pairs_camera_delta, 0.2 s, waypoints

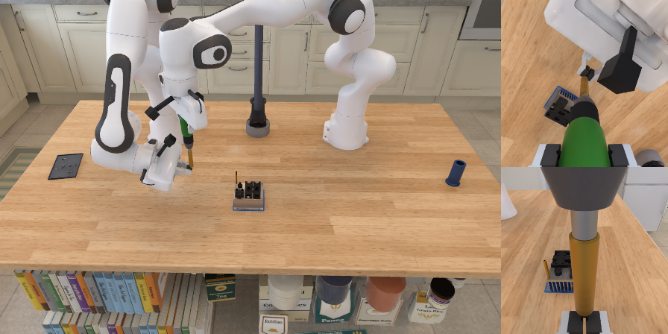R -192 7 1206, 97 20 12, -2 61 -79, 2. L -180 -119 1109, 0 79 61, -56 -50 66, 35. Camera 894, 0 -79 -61

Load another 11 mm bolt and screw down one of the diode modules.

R: position x=-1 y=+0 z=+0 grip=+11 | L: position x=+0 y=-1 z=-1 rotation rx=+0.0 ry=+0.4 rz=+0.2 grip=-35
